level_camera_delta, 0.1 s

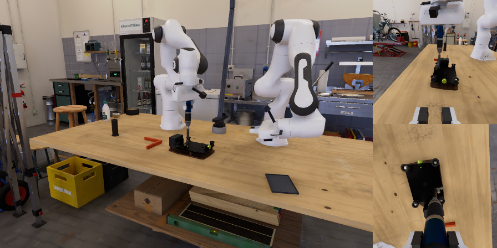R 11 215 1189, 1 100 -1, -67 0 -75, 30. L 303 292 1038, -91 15 38, 39 0 92, 16. Camera 1229, 0 25 97, 100 0 0

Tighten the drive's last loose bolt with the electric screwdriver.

R500499500500500500470 L500500500
